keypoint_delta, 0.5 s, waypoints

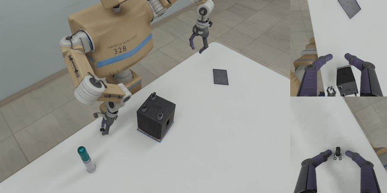R -252 1018 631, -41 91 -10, -21 1 98, 36, tips 0 -26 146, 0 26 146. L 278 724 965, 0 100 0, 68 0 -73, 31, tips 0 24 146, 0 -24 146. Base. Camera 1038, -1 76 65, 100 2 0

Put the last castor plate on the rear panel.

R500500500497500516503499484t500509500i500492500 L500500500t500500500i500500500 B500500500
